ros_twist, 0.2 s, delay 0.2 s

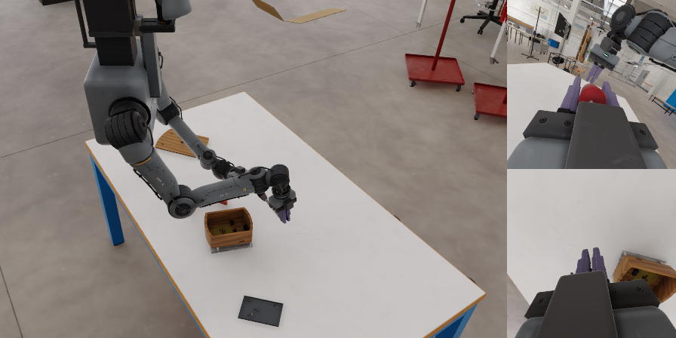R 566 -189 947, 16 -4 -99, -84 -53 -11, 8. L 463 -30 978, 64 -74 22, -77 -60 23, 39. Base. Camera 326 -1477 2277, 7 76 -64, 100 -7 3

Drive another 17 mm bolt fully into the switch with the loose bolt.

right_twist: {linear: {x: -0.003, y: -0.001, z: 0.015}, angular: {x: 0.00, y: 0.00, z: 0.00}}
right_gripper: {position: 0.009}
left_twist: {linear: {x: -0.002, y: 0.010, z: 0.004}, angular: {x: 0.00, y: 0.00, z: 0.00}}
left_gripper: {position: 0.000}
cmd_vel: {linear: {x: 0.000, y: 0.000}, angular: {z: 0.00}}
